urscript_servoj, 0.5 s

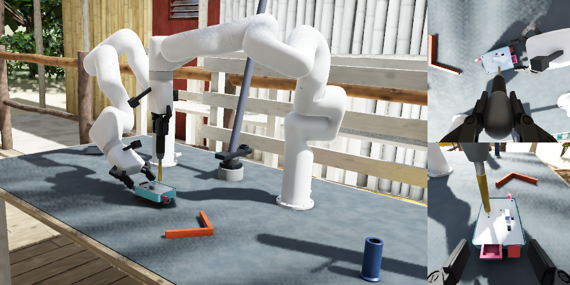R joints 133 -32 -117 145 75 32 -153, 394 -71 57, -3 87 -50, 100 4 0, 89. L joints 139 -34 -78 115 -34 76 59, 372 -2 251, 0 0 -100, -26 -97 0, 35. Camera 1287 1016 518, -74 -64 -22, -66 75 4
servoj([2.3213, -0.5639, -2.0481, 2.5320, 1.3112, 0.5626, -2.6679]) # right
rq_move(0) # right
servoj([2.4332, -0.5914, -1.3529, 2.0050, -0.5945, 1.3314, 1.0214]) # left
rq_move(154) # left

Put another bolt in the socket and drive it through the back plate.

servoj([2.4295, -0.6694, -2.0770, 2.4855, 1.4067, 0.4633, -2.7573]) # right
servoj([2.4390, -0.5907, -1.3629, 2.0116, -0.5965, 1.3198, 1.0232]) # left
rq_move(254) # left
